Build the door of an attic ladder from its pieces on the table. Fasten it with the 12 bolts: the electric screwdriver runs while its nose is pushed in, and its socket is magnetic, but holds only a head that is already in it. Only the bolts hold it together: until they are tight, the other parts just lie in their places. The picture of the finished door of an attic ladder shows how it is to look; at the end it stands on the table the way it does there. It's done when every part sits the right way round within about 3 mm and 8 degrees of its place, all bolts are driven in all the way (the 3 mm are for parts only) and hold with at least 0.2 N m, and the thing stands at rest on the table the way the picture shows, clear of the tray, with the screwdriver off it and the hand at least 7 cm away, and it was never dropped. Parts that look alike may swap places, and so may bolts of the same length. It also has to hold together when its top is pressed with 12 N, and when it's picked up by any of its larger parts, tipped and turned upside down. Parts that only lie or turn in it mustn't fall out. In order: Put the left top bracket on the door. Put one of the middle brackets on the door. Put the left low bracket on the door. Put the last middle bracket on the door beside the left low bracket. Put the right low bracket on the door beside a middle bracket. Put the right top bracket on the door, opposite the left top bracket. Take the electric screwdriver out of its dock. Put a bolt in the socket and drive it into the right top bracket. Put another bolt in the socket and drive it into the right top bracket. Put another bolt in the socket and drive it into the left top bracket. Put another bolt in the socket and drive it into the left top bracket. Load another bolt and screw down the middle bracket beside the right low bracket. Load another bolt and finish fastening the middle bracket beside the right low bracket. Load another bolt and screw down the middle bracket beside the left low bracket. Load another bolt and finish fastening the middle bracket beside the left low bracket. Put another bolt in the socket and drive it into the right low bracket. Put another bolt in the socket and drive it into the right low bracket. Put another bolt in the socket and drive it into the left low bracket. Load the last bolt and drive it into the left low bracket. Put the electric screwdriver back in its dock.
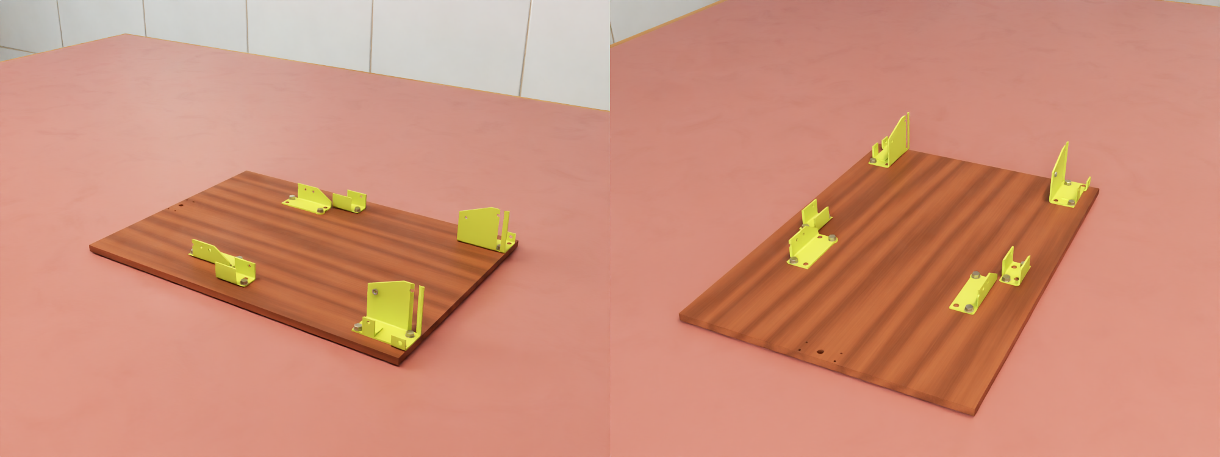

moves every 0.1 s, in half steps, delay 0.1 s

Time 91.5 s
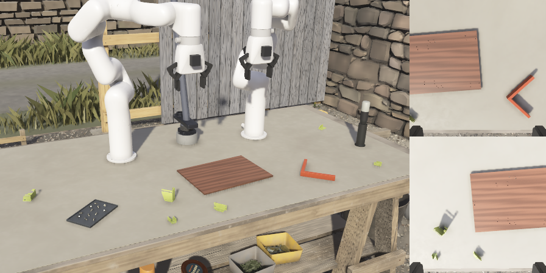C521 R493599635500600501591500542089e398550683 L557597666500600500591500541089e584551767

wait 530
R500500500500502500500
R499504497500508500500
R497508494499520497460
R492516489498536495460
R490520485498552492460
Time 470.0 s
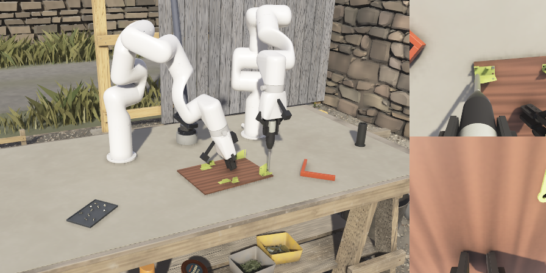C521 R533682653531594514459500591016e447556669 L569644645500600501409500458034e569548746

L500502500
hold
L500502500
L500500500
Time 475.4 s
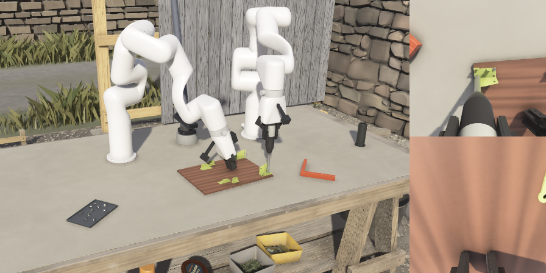C521 R533682653531594514459500591016e447556669 L569648645500600500410500457034e568548745

hold
hold
hold
hold
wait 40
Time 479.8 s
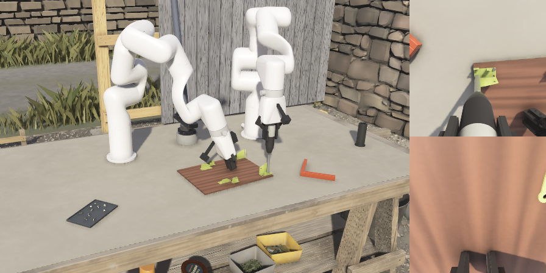C521 R533682653531594514459500591016e447556669 L569648645500600500409500458034e568548745

hold
hold
hold
hold
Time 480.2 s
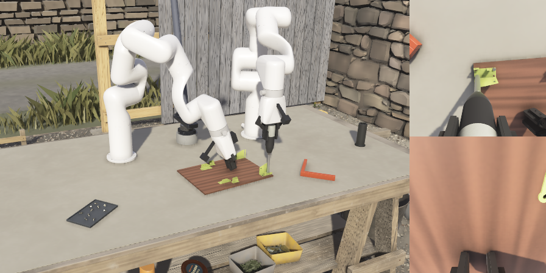C521 R533682653531594514459500591016e447556669 L569648645500600500409500458034e568548745

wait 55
L501510503
L501506503
L499500502
L499496502
L500494500
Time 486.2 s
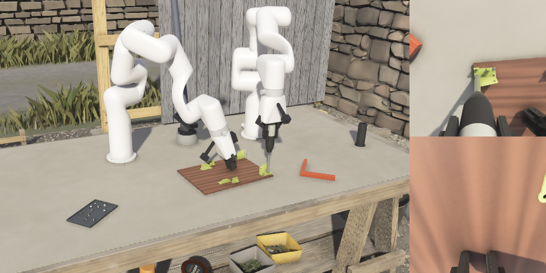C521 R533682653531594514459500591016e447556669 L569647645500600500409500458034e569548745

L500490500
L500486500
L500478500
R496510503 L501470498
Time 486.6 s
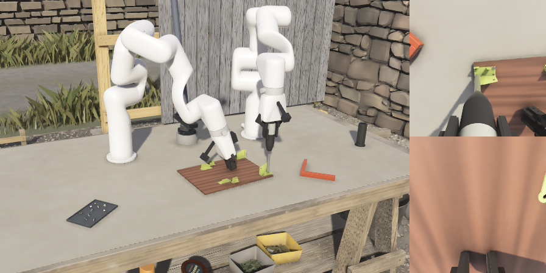C521 R533682653531594514459500591016e447556669 L569645645500600500409500458034e569548746

R496506503 L500460496
R496494503 L499450486
R494476499 L495448472
R492454489496496500500 L490454449
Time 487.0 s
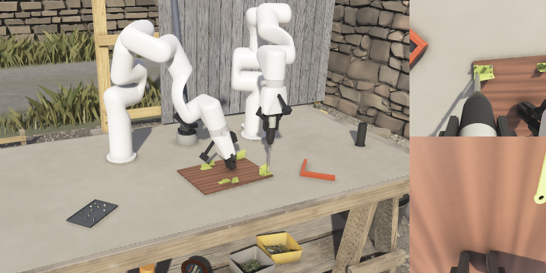C521 R532681653531594515459499591016e445555670 L568636642500600500409500458034e569548746

R484444475494492499500 L483468431
R467452461491486500500 L477480414
R455458441488482500500 L471482399
R446470429486476501500 L464486400
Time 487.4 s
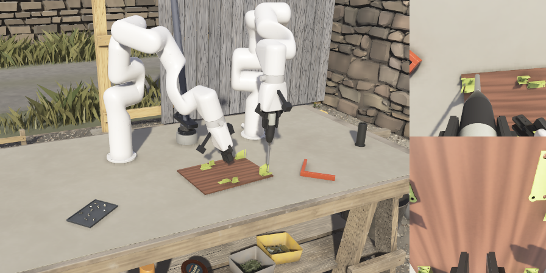C521 R526670645531595511451506587016e436551675 L564631625500600501409500458034e566551730

R441480424483472502500 L457486412
R434488420481470501500 L448482425
R432492417481470501500 L435480444
R427500421482470504500 L423480469
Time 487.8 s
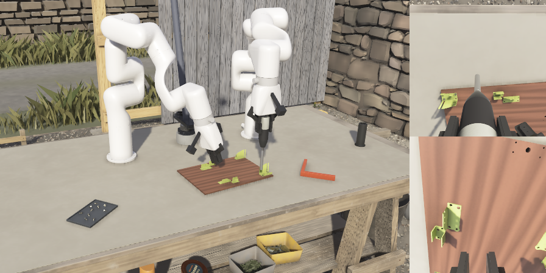C521 R513668629528596505434516573016e430549677 L553628610499600501409500458034e562558716

R429498422482470504500 L416480495
R422500423481468505500 L412482522
R418502425479468505500 L413484541
R417502427479466505500 L416484557
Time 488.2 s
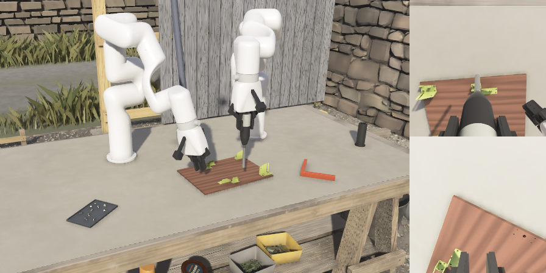C521 R497667613526597497419523553016e426549677 L536625613500600500409500458034e558558717

R418504434481468505500 L424486563
R413502438483468506500 L433488564
R409498441483468506500 L439488557
R407498444482468508500 L455490544
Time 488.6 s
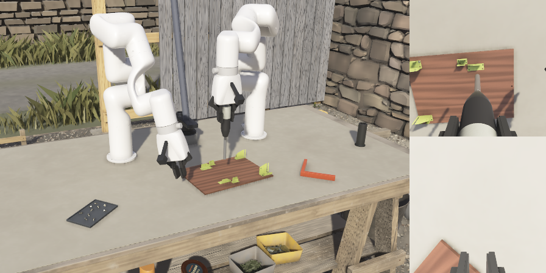C521 R479668600523597490408525529016e423548677 L521622626500600500409500458034e557554726

R406500451482468508500 L473494528
R401500452482468508500 L489496512
R400498454481468510500
R398500457483468511500
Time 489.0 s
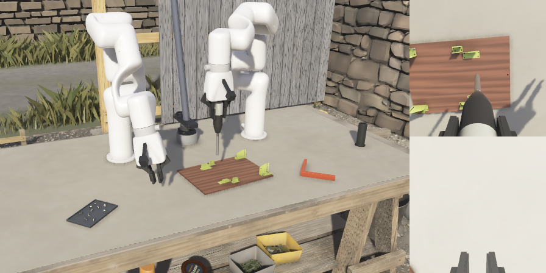C521 R459668590520596483402521504016e420548678 L517622629500600500409500458034e557553728

R399500460483468511500
R398502465484470512500 L500498500
R400508470484470512500
R404518472484472512500
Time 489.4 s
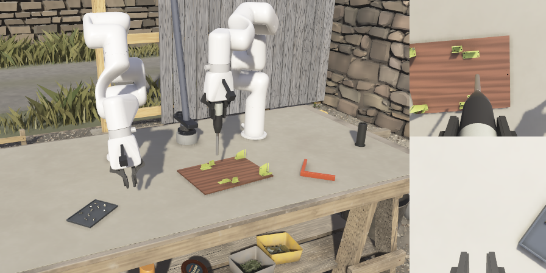C521 R438668582517595476403513480016e418548677 L517622629500600500409500458034e557553728

R406526476487474511500
R416532479487476511500
R429534479488478509500
R450540486493484508500
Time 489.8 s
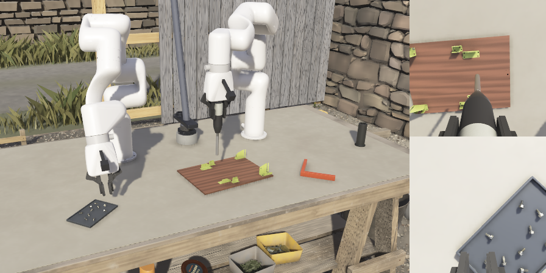C521 R420674578516594470407503462016e420549669 L517622629500600500409500458034e557553728

R467536489494490506500
R488528493
R497520496
hold
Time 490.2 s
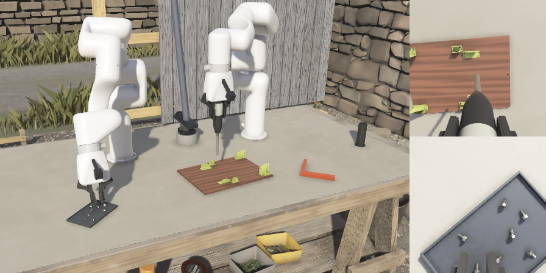C521 R416680576515594468409500458016e422552661 L517622629500600500409500458034e557553728

hold
hold
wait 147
R500502500500500500493
R500506500
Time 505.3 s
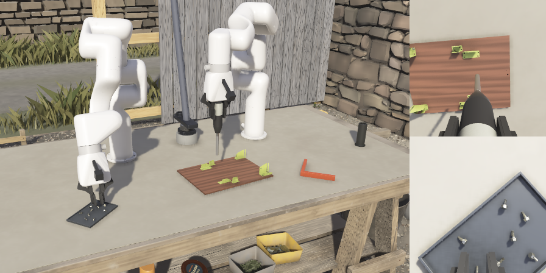C521 R416680576514594468409500458016e422552661 L517622629500600500409500458034e557553728

R502512501
R502514501
R501512498
R500508496
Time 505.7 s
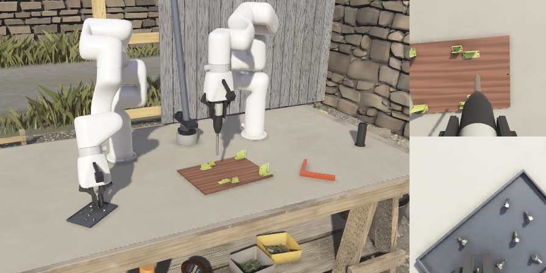C521 R416683576514594469409500458008e423553659 L517622629500600500409500458034e557553728

R502506496
R503506499
R501504498
hold
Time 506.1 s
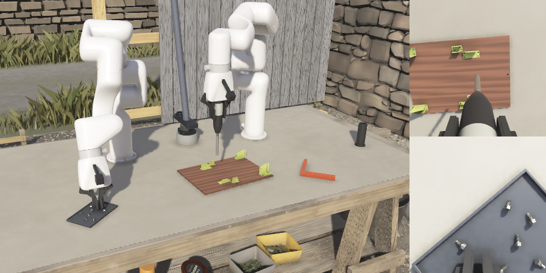C521 R416684575514594468409500458008e423553657 L517622629500600500409500458034e557553728

hold
hold
R502504501500500500495
hold
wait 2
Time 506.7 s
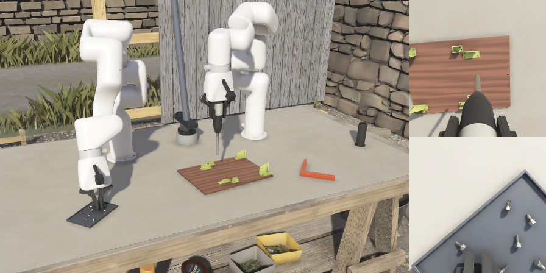C521 R417684575514594468409500458002e423553657 L517622629500600500409500458034e557553728

hold
hold
hold
hold
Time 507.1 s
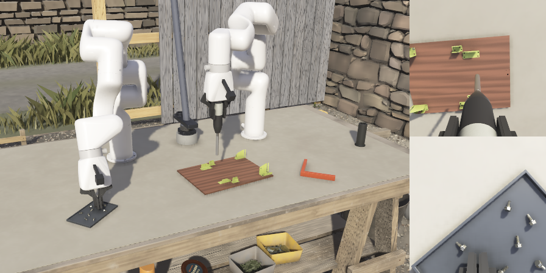C521 R417684575514594468409500458002e423553657 L517622629500600500409500458034e557553728

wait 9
R499502502
hold
R499500502
R501498503
R502492501
R501484498
R505470498501502498500
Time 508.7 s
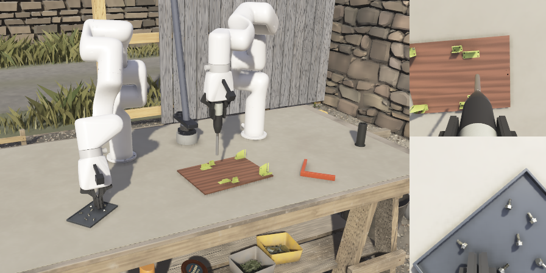C521 R417683576514594468409500458002e423553659 L517622629500600500409500458034e557553728

R515460502505506496500
R536450501509512489500
R552450508515520481500
R572456510521528475500
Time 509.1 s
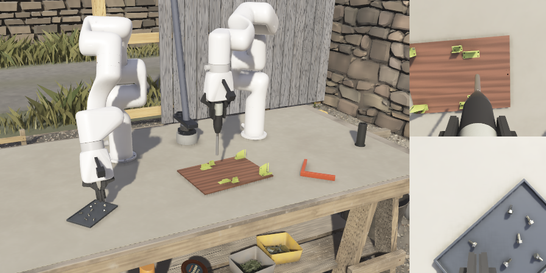C521 R422674576518594472407507464002e420550668 L517622629500600500409500458034e557553728

R588464510525534471500
R600478514531536469500
R600488517534538468500
R603496520537538470500
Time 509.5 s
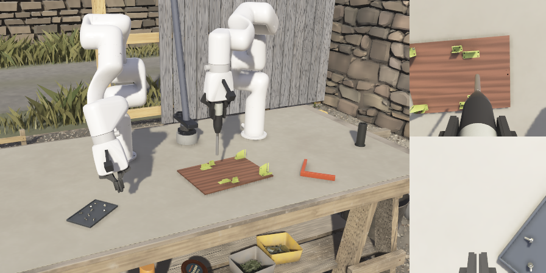C521 R440668578531594483405530491002e420549670 L517622629500600500409500458034e557553728

R601498524538538473500
R596498525539536476500
R593500531540536477500
R594496533542536478500
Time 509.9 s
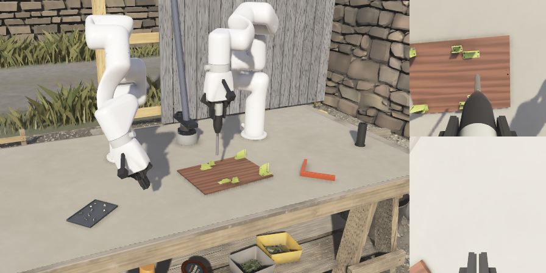C521 R461668584546589498415545527002e424550667 L517622629500600500409500458034e557553728

R589496538543534480500
R592492544545532481500
R591490550548532483500
R587484550549532486500
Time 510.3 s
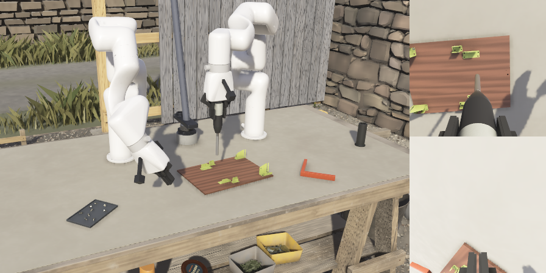C521 R480667592559580512431541560002e427551664 L517622629500600500409500458034e557553728

R585486556551528487500
R584494560550526489500
R579502560548524492500
R573514558542520494500
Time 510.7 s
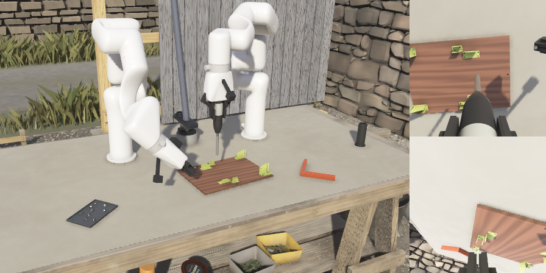C521 R498664604569568526449519584002e431553662 L517622629500600500409500458034e557553728

R563516551532516495500
R554516543524510497500
R546506537514506499500
R530500524505504498500
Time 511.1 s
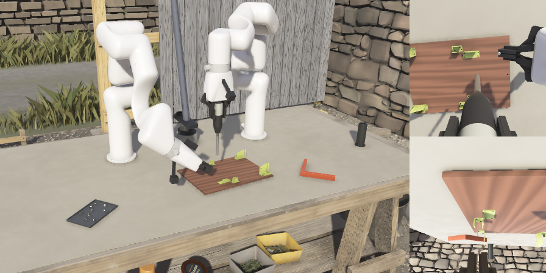C521 R511667614573559534458501591002e435555659 L517622629500600500409500458034e557553728

R516498516
R508500507
hold
R500500500
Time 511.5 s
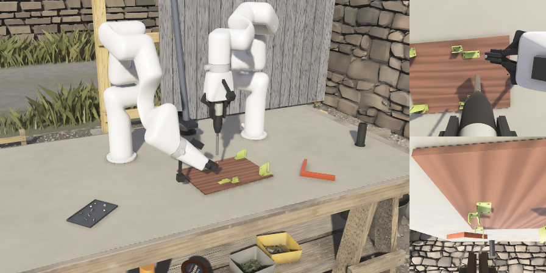C521 R514667617574559533459500591002e436554660 L517622629500600500409500458034e557553728

hold
hold
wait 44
R501498503
R501498510 L500498500500498500500
